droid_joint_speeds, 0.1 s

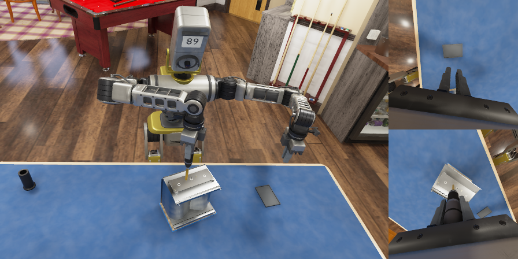R joints 121 16 -98 83 -60 95 3, 433 -31 1106, 0 1 -100, -89 45 0, 30. L joints 96 71 -79 98 -85 106 -73, 418 383 1022, 0 0 -100, 98 -20 0, 13. Torso joints 378. Base. Camera 1080 -210 1759, -74 21 -63, 19 98 11

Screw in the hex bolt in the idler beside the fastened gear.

[-0.02, 0.01, -0.01, 0.02, -0.02, -0.02, 0.00, 0.82, 0.00, 0.00, 0.00, 0.00, 0.00, 0.00, 0.00, 0.88, 0.000, 0.000, 0.000, 0.00]
